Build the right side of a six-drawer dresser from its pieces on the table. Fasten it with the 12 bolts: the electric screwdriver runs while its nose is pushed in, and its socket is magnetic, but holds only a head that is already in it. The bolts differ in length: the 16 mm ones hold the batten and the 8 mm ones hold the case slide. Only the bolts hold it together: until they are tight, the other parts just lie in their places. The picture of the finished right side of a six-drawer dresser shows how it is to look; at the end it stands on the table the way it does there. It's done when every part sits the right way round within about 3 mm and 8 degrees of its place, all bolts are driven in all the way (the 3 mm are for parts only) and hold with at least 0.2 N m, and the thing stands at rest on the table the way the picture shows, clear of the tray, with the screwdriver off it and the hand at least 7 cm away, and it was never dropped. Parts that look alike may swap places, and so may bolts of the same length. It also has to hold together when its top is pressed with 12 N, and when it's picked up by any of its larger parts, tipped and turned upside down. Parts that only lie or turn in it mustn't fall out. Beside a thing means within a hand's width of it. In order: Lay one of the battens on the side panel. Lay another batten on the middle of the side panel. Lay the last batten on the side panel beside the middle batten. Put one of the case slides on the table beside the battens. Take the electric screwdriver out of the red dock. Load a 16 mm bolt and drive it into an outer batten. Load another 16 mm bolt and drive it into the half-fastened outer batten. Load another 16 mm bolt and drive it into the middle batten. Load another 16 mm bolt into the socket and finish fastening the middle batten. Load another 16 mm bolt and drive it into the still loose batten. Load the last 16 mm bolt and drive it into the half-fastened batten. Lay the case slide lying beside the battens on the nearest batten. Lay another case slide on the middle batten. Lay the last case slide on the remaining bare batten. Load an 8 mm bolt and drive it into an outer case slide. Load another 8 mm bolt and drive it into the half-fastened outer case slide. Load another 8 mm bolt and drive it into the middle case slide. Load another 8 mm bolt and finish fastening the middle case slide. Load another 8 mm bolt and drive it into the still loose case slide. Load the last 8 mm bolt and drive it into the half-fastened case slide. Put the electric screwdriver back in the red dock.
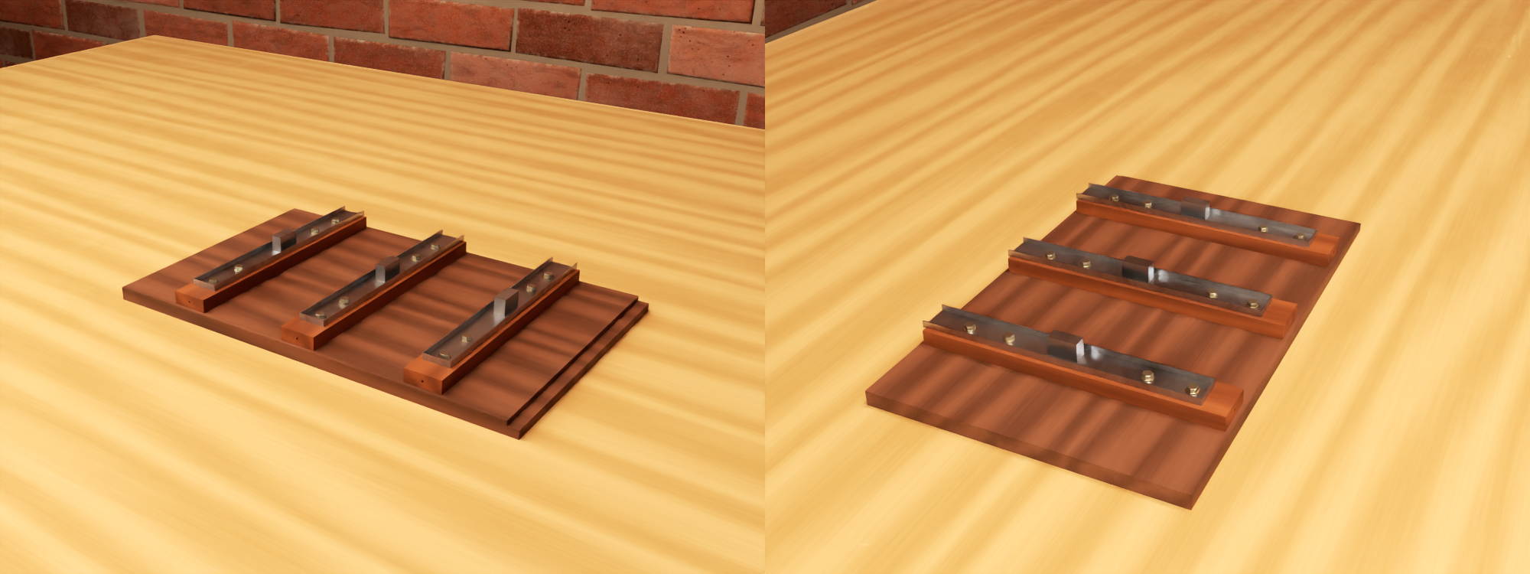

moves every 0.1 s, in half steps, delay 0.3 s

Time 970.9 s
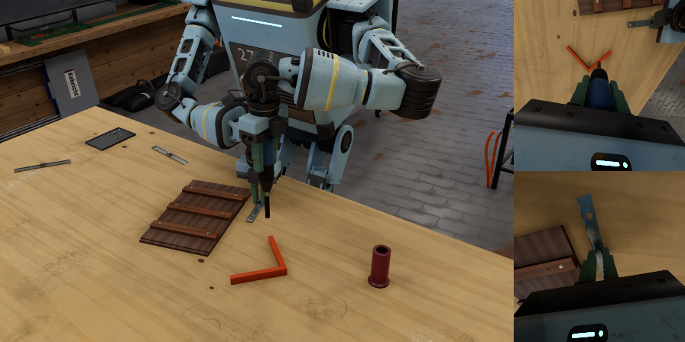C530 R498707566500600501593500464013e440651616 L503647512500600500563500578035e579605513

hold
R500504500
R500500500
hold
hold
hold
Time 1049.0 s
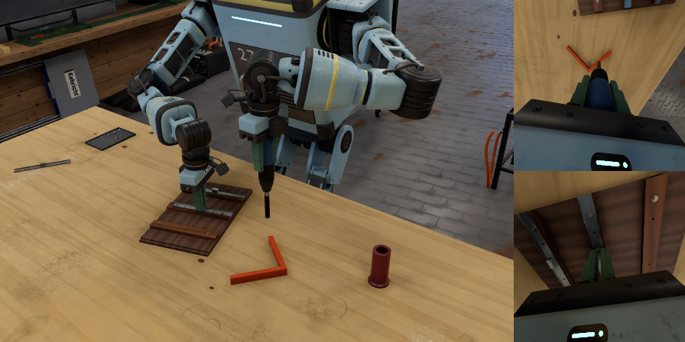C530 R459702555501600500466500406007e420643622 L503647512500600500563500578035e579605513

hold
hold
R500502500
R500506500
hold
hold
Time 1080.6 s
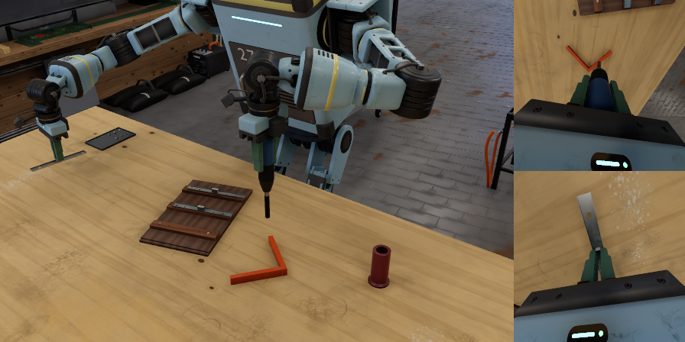C530 R350695614499600500429499570007e390631679 L503647512500600500563500578035e579605513

R579500447498460500500
R577500449500460498500
R579498449500460498500
R577498449500460500500
R575498449500460500500
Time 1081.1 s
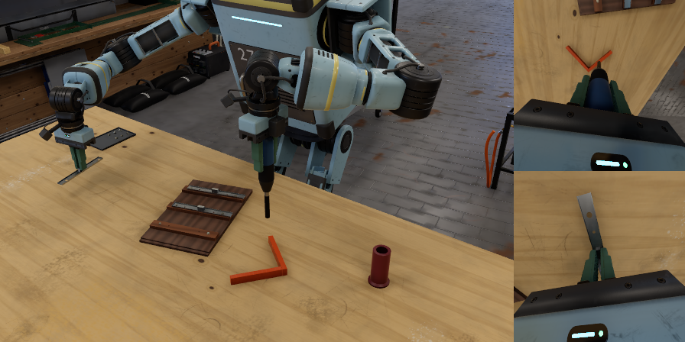C530 R371695599500600500408500538007e392634672 L503647512500600500563500578035e579605513

R575498447500460500500
R579496447498460500500
R579498447498460498500
R573500449500460500500
R571500449500460500500
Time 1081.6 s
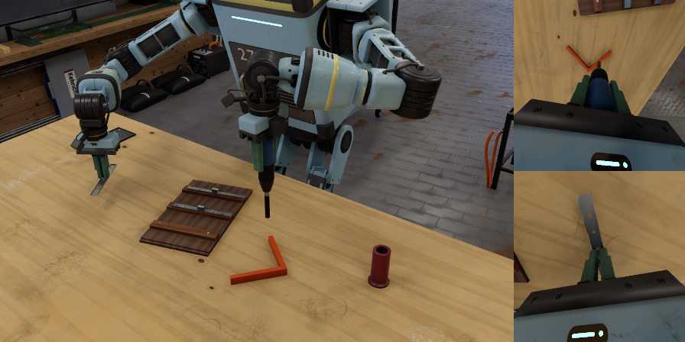C530 R391695584500600500400500500007e395637660 L503647512500600500563500578035e579605513

R573498451500460500500
R575498449500460500500
R577498451500460500500
R577498449498460500500
R577498447498458500500
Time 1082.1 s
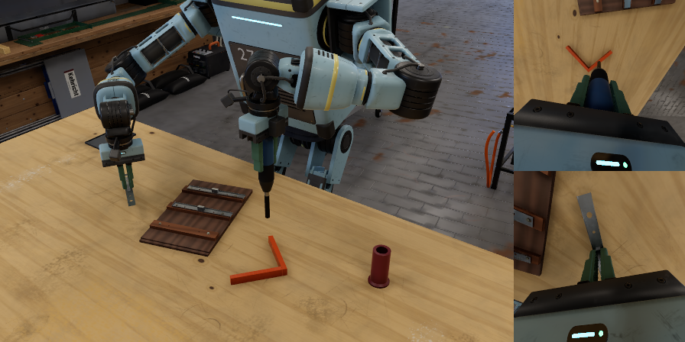C530 R412694569500600500407500463007e400638644 L503647512500600500563500578035e579605513

R577498449500458500500
R577496449500460500500
R577496449500460500500
R579496447500460500500
R577498449500462500500
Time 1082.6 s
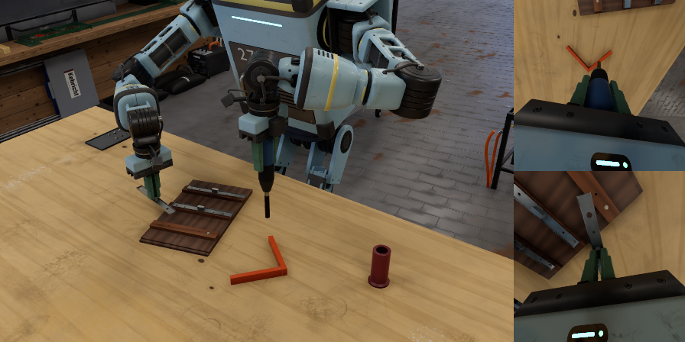C530 R432694555500600500429500430007e411637627 L503647512500600500563500578035e579605513

R575500451498464500500
R561504459498470500500e555496461
R542512471500478500500
R524514482500486498500
R510512492
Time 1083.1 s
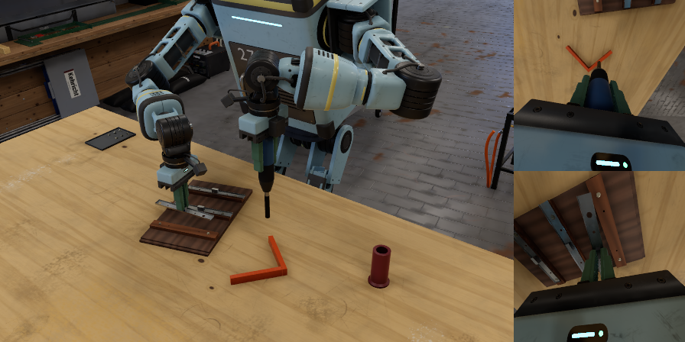C530 R451694542500600500455500411007e423634613 L503647512500600500563500578035e579605513

R502508500498498500500
hold
hold
hold
hold
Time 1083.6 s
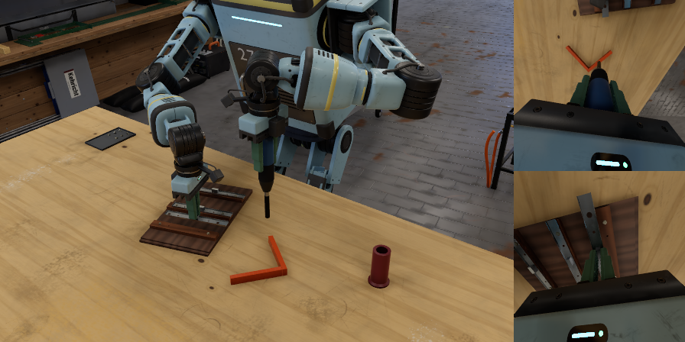C530 R457697537501600500466500406007e430635609 L503647512500600500563500578035e579605513

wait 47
R500500498
R496502498
R492504496
R486506494
R482508492
R480510490
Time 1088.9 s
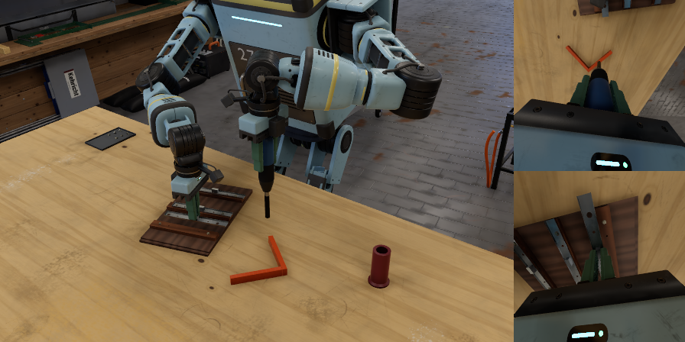C530 R456697537501600500466500406007e430635609 L503647512500600500563500578035e579605513

R482512492
R486510492
R490510494
R494508498
R498506500
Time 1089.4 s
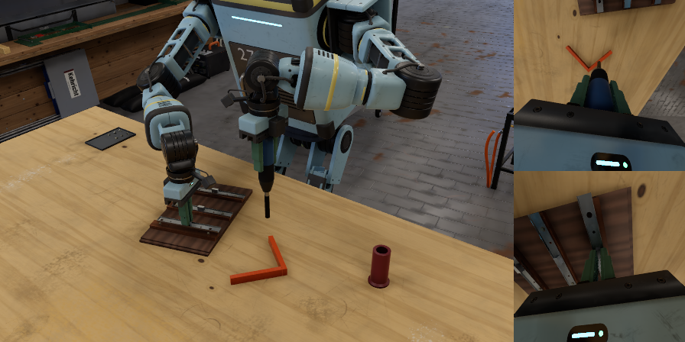C530 R452700534501600500466500406007e431634608 L503647512500600500563500578035e579605513

R500504500
hold
hold
hold
hold
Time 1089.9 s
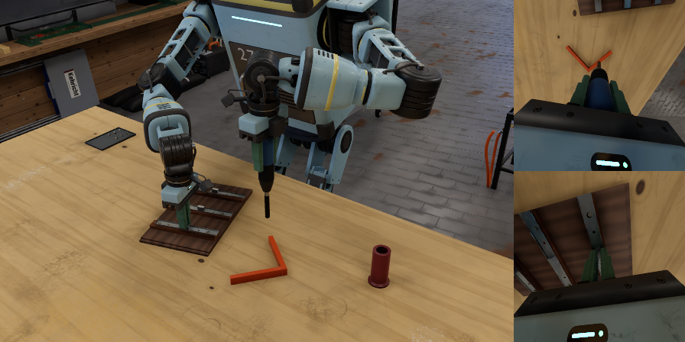C530 R451702534501600500466500406007e432634608 L503647512500600500563500578035e579605513

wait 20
R498500500
R498502500
hold
R500504500
R500504500
hold
R500504502
hold
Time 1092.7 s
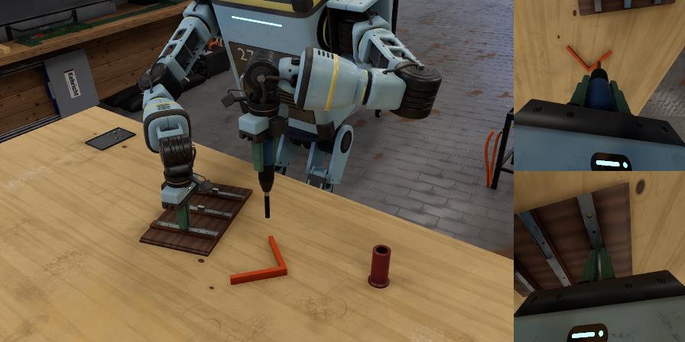C530 R451702534501600499466500406007e432634608 L503647512500600500563500578035e579605513

R500500500500500500500
hold
hold
hold
hold
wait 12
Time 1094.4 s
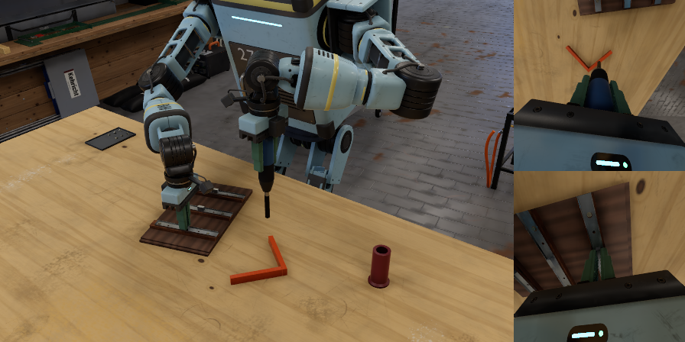C530 R451702534500600500466500406007e432634608 L503647512500600500563500578035e579605513

hold
hold
hold
hold
hold
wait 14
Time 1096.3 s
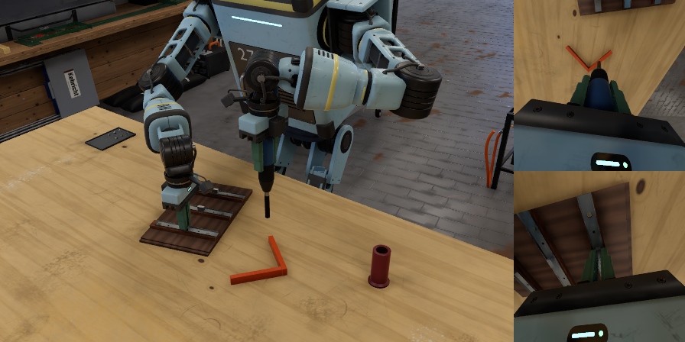C530 R451702534500600500466500406007e432634608 L503647512500600500563500578035e579605513

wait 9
R500498502
R500496500
R500496500
hold
hold
hold
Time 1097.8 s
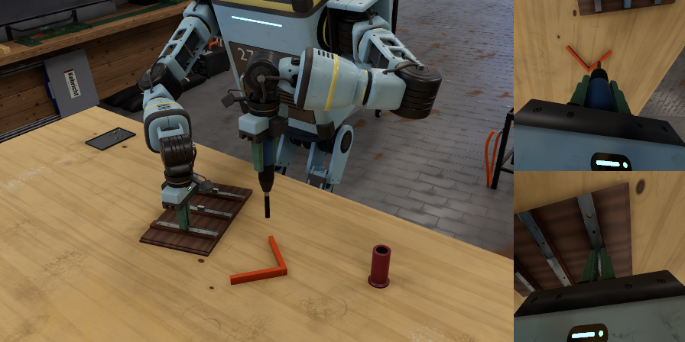C530 R451702534500600500466500406007e432634608 L503647512500600500563500578035e579605513

R500502500
R500504500
hold
R500504502
hold
R500504502
R500500500
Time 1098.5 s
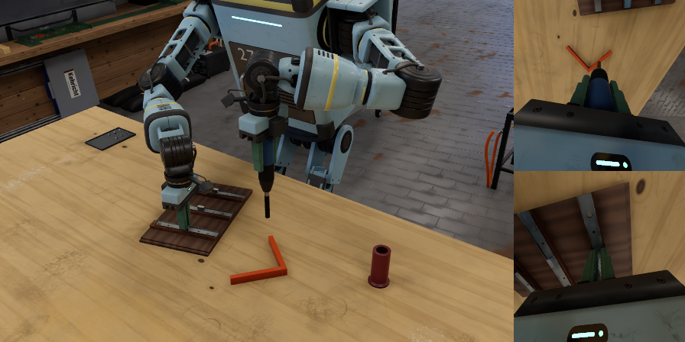C530 R451702534500600499466499406007e432634608 L503647512500600500563500578035e579605513

hold
hold
hold
hold
hold
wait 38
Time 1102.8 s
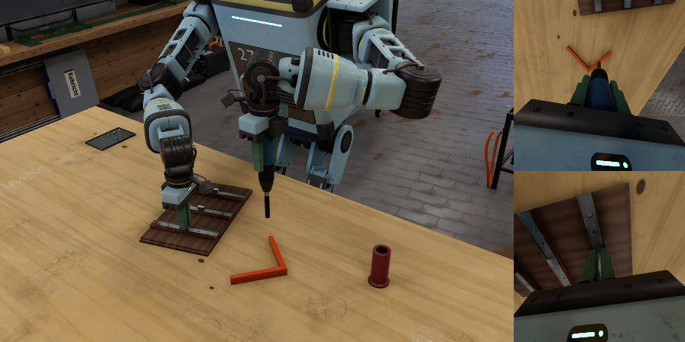C530 R451702534500600500466500406007e432634608 L503647512500600500563500578035e579605513

R500498500
R502496500
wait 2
R500498502
R500500502
hold
R500504500
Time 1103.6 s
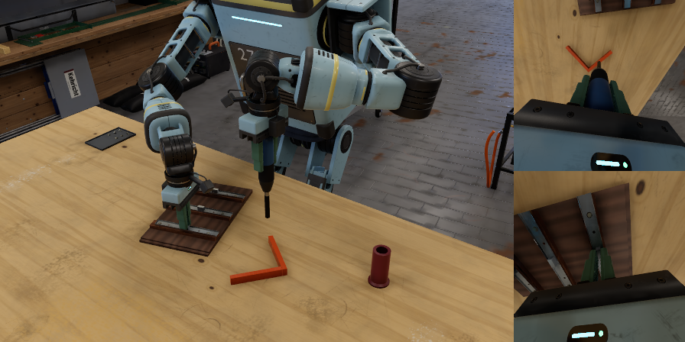C530 R451702534500600500466500406007e432634608 L503647512500600500563500578035e579605513

hold
R500502500
R500502500
R500502502
R500504502
R500504502502500500500
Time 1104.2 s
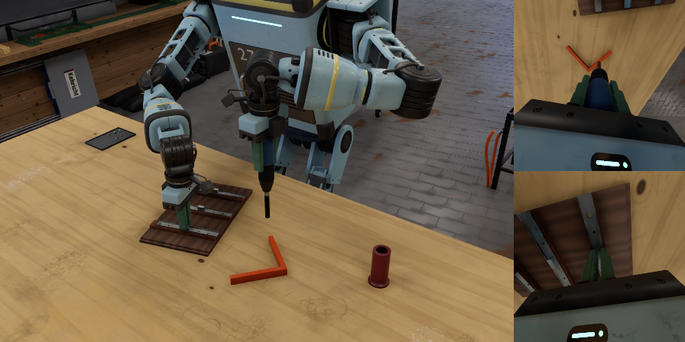C530 R451702534500600499466500406007e432634608 L503647512500600500563500578035e579605513

R500500500500500500500
R500500502500500500500
hold
hold
hold
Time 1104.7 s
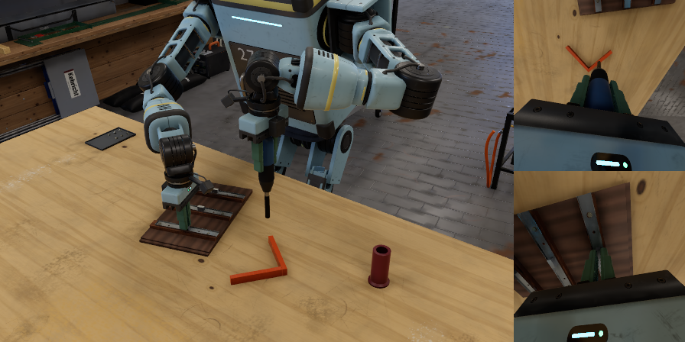C530 R451702534500600499466499406007e432635608 L503647512500600500563500578035e579605513

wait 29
R500498502
R500494502502500500500
R504488504
R512484508
R518482510
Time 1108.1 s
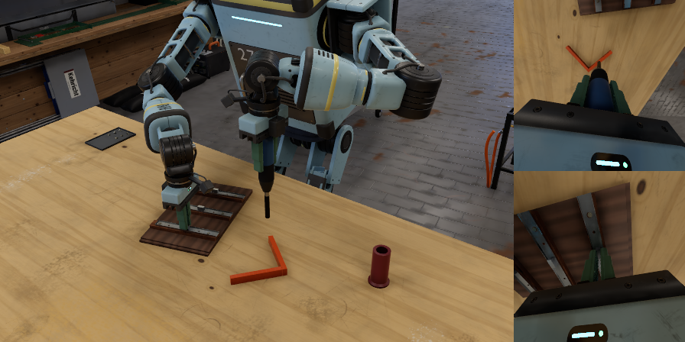C530 R451702534500600500466500406007e432634608 L503647512500600500563500578035e579605513

R522482512
R520486512
R516490510
R510494506
hold
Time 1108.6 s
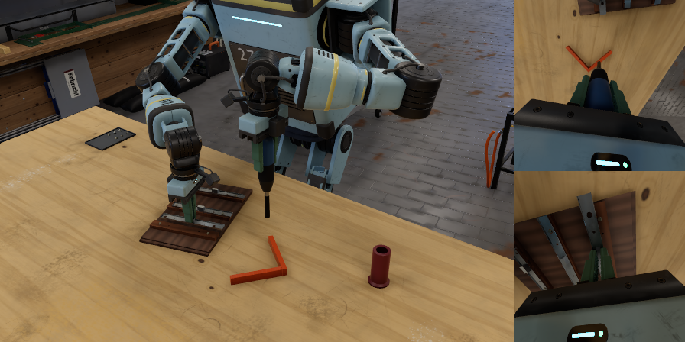C530 R455698537500600500466500406007e430634609 L503647512500600500563500578035e579605513

hold
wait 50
R500500498
R496502498
R492504496500500498500
R488506492
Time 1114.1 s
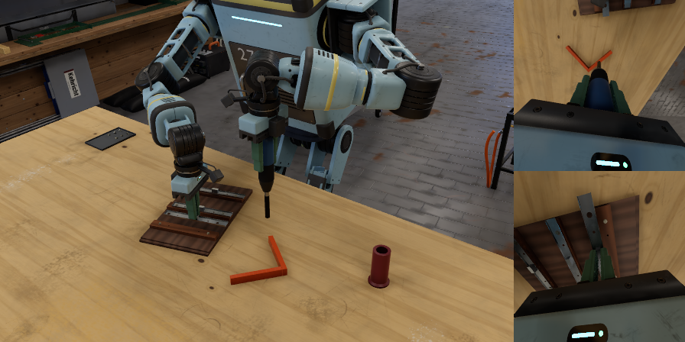C530 R457697537500600500466500406007e429634609 L503647512500600500563500578035e579605513

R484510490498502498500
R480512490498502498500
R480512492
R486510494500500498500
R492508496
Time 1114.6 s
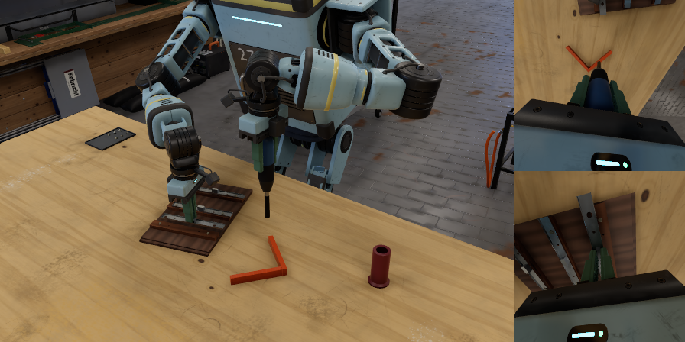C530 R454698536502600500466500406007e430634609 L503647512500600500563500578035e579605513

R496506498
R498504498
hold
R500502502
hold
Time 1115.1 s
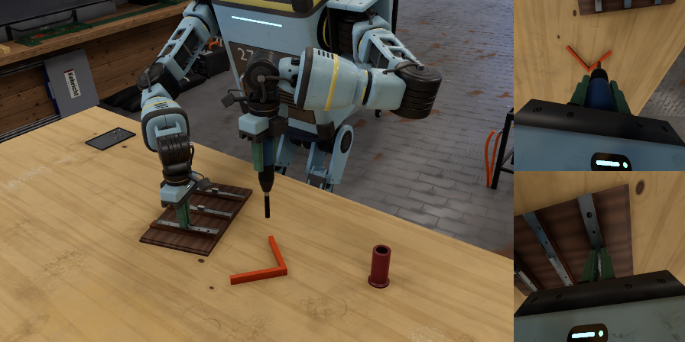C530 R451701534503600500465501406007e431634608 L503647512500600500563500578035e579605513

hold
hold
R500500500
hold
hold
hold
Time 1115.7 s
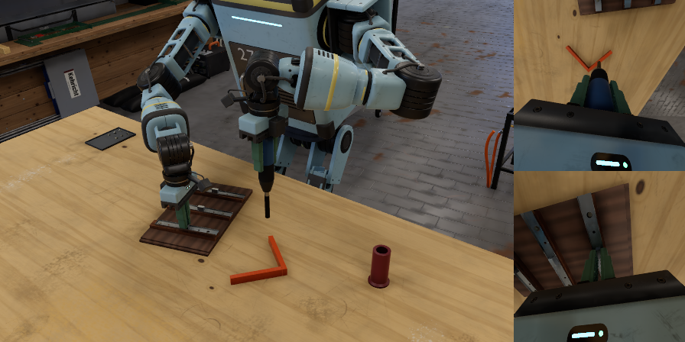C530 R451702534503600499465501406007e431634608 L503647512500600500563500578035e579605513

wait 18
R500502500
hold
R500504500
hold
R500504502
R500504502
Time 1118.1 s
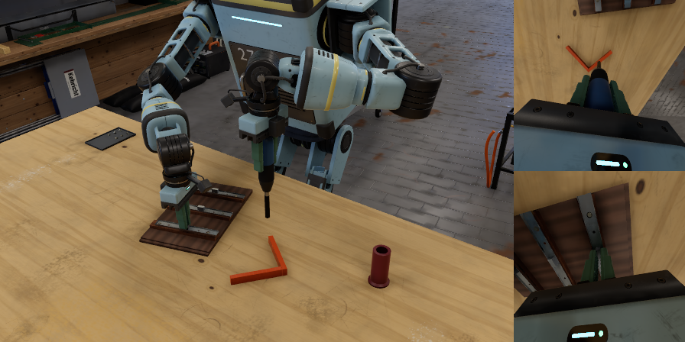C530 R451702534503600500465501406007e431634608 L503647512500600500563500578035e579605513

hold
R500504500
R500506500
R500500500
hold
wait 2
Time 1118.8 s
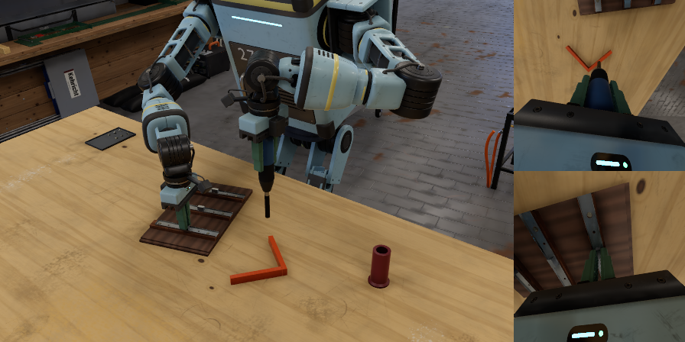C530 R451702534503600500465501406007e431634608 L503647512500600500563500578035e579605513

hold
hold
hold
hold
hold
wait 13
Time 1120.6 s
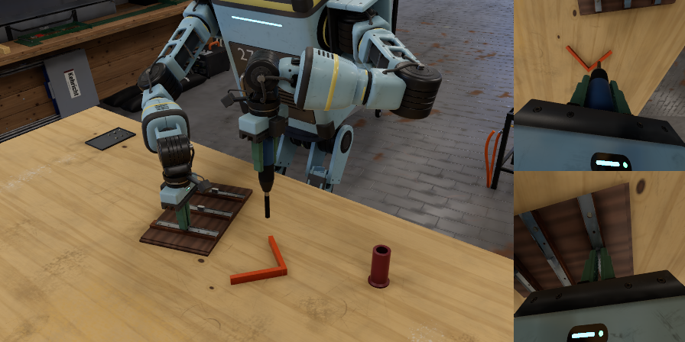C530 R451702534503600500465501406007e431634608 L503647512500600500563500578035e579605513

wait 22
R500496500
hold
R500496500
hold
R500500500
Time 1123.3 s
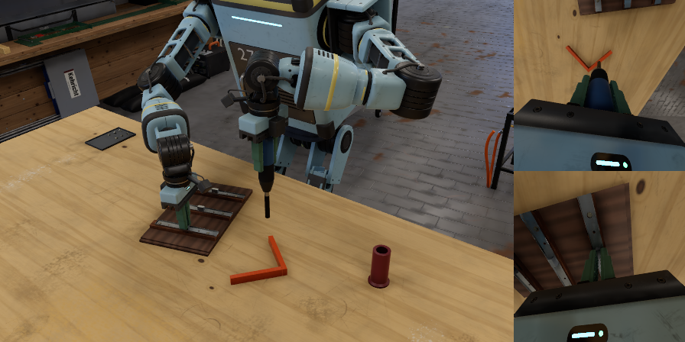C530 R451702534503600500465501406007e431634608 L503647512500600500563500578035e579605513

hold
R500502502
R500502502
R500504500
hold
R500504500
hold
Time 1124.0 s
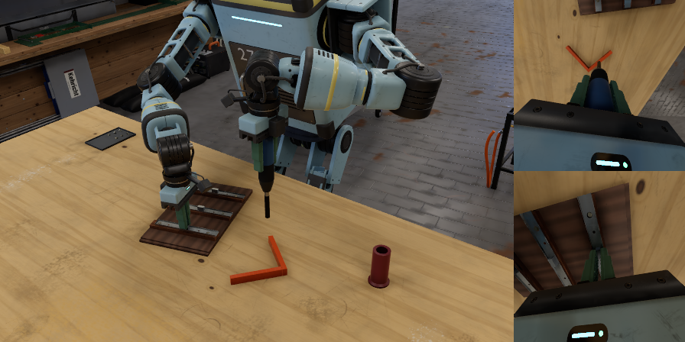C530 R451702534503600499465501406007e431634608 L503647512500600500563500578035e579605513

hold
R500500500
hold
hold
hold
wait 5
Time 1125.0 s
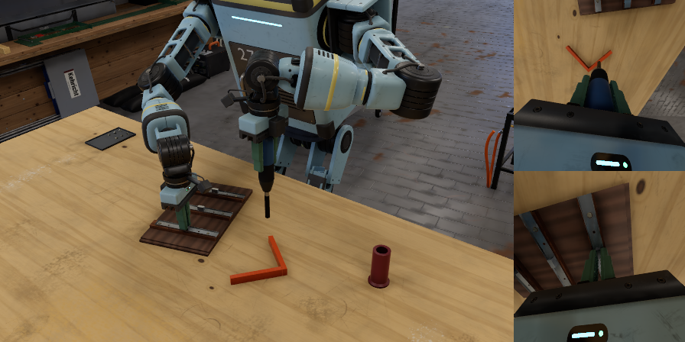C530 R451702534503600500465501406007e431634608 L503647512500600500563500578035e579605513

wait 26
R500500500500500500515
R500500500500500500505
hold
R500502502
R500504502
R498506502
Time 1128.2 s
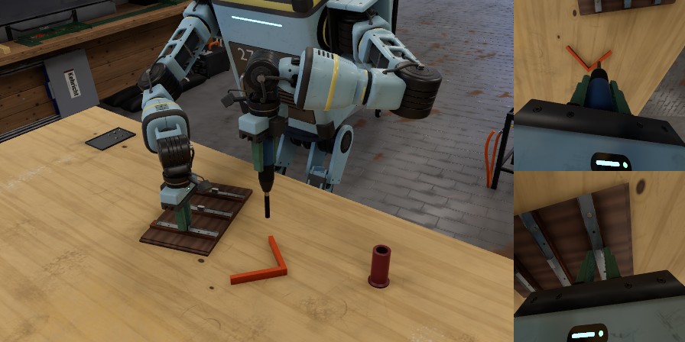C530 R451702534503600500465501406022e431634608 L503647512500600500563500578035e579605513

hold
R500500500
hold
hold
hold
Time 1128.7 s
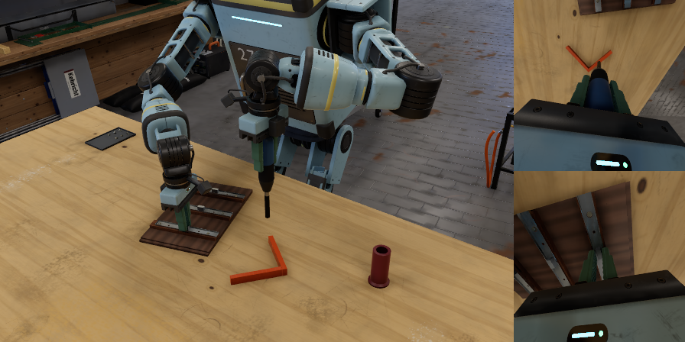C530 R451703534503600500465501406012e431635608 L503647512500600500563500578035e579605513

hold
hold
R500502500
R504502498
R506504498
hold
R502504500
R498504502
R494504504
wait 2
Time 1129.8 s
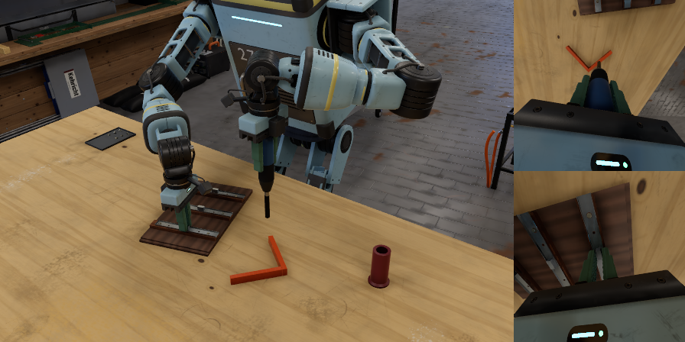C530 R451703534503600500465501406012e432635608 L503647512500600500563500578035e579605513

R498506498
R500504496
hold
R500504498
R502504504
